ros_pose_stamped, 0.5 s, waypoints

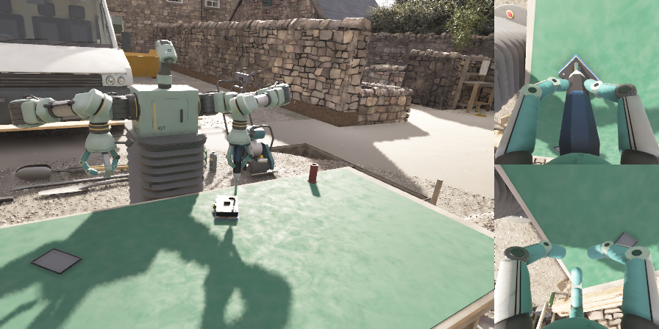R 428 -335 201, 0 0 -100, 61 -79 0, 36, tips 0 -26 133, 22 13 133, -22 13 133. L 442 167 181, 2 -1 -100, 66 75 1, 26, tips 0 22 144, 18 -10 144, -18 -11 144. Base. Camera 1522 -455 650, -80 49 -35, 50 86 7
right_pose: {position: {x: 0.4276, y: -0.3348, z: 0.2013}, orientation: {x: -0.947, y: -0.322, z: -0.001, w: 0.001}}
right_gripper: {position: 0.0359}
right_thumb: {thumb_x: 0.0000, thumb_y: -0.0261, thumb_z: 0.1326}
right_index: {index_x: 0.0224, index_y: 0.0132, index_z: 0.1328}
right_middle: {middle_x: -0.0222, middle_y: 0.0132, middle_z: 0.1326}
left_pose: {position: {x: 0.4417, y: 0.1667, z: 0.1815}, orientation: {x: 0.350, y: 0.937, z: 0.000, w: 0.009}}
left_gripper: {position: 0.0257}
left_thumb: {thumb_x: 0.0000, thumb_y: 0.0216, thumb_z: 0.1442}
left_index: {index_x: 0.0176, index_y: -0.0096, index_z: 0.1436}
left_middle: {middle_x: -0.0179, middle_y: -0.0108, middle_z: 0.1437}
base: {forward: 0.0000, left: 0.0000, turn_left: 0.000}

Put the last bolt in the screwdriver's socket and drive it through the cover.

right_pose: {position: {x: 0.4278, y: -0.3348, z: 0.2013}, orientation: {x: -0.947, y: -0.322, z: 0.000, w: 0.001}}
right_thumb: {thumb_x: 0.0000, thumb_y: -0.0260, thumb_z: 0.1326}
right_index: {index_x: 0.0225, index_y: 0.0133, index_z: 0.1327}
right_middle: {middle_x: -0.0223, middle_y: 0.0133, middle_z: 0.1326}
left_pose: {position: {x: 0.4420, y: 0.1674, z: 0.1865}, orientation: {x: 0.350, y: 0.937, z: 0.001, w: 0.007}}
left_gripper: {position: 0.0111}
left_thumb: {thumb_x: -0.0020, thumb_y: -0.0014, thumb_z: 0.1313}
left_index: {index_x: -0.0144, index_y: 0.0039, index_z: 0.1208}
left_middle: {middle_x: 0.0171, middle_y: 0.0102, middle_z: 0.1137}
base: {forward: 0.0000, left: 0.0001, turn_left: 0.000}
